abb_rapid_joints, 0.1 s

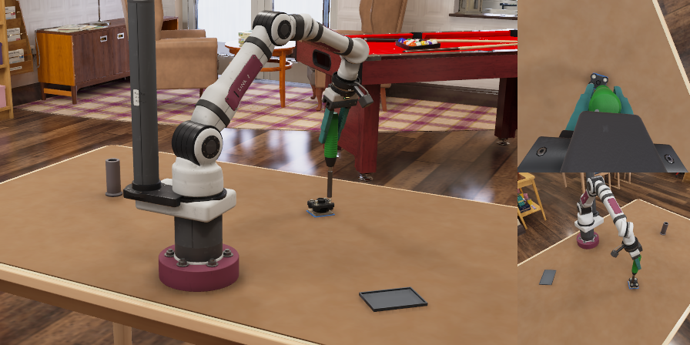R joints 19 39 73 0 78 -109, 500 -82 205, 18 30 -94, 87 -50 0, 32. Camera -1351 -843 701, 85 44 -28, 46 -89 1
MoveAbsJ [18.7,38.6,72.5,-0.3,78.0,-109.3], vmax, fine, tool0;
g_MoveTo 32.4;

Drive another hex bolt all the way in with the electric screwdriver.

MoveAbsJ [19.3,39.2,71.3,-0.2,79.4,-110.3], vmax, fine, tool0;
g_MoveTo 0.2;
